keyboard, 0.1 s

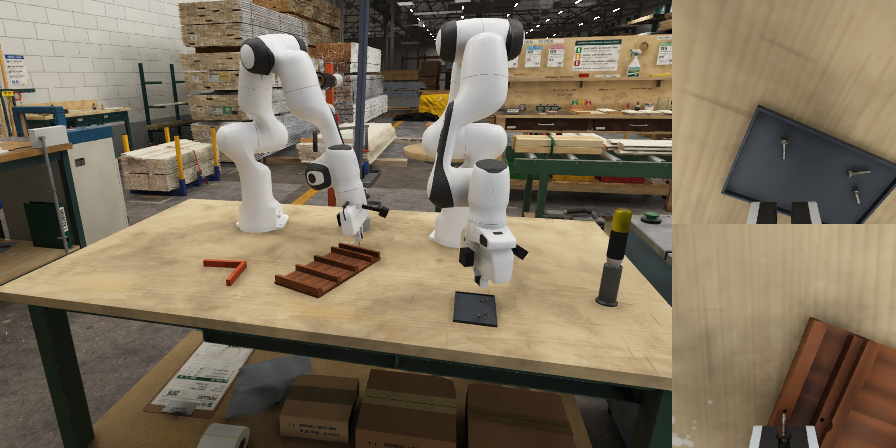R 63 477 1326, 20 98 -6, -26 0 -97, 6. L 341 476 997, 0 100 0, 15 0 -99, 9. Camera 538, -1 31 95, 100 2 0

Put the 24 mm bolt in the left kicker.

R> f2 s1 x6
